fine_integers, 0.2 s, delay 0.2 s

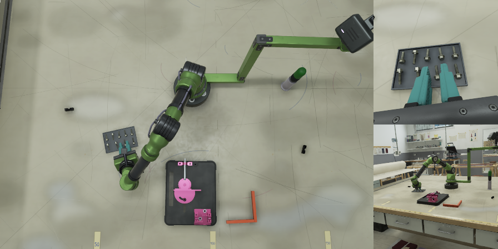R 269 -300 40, -73 -24 -64, -31 95 0, 19. Camera 417 -34 1364, -18 1 -98, 0 100 1
26945,-30013,4007,3543,-22460,1647,1899

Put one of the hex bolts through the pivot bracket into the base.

26403,-30139,2433,3449,-22538,1620,1899
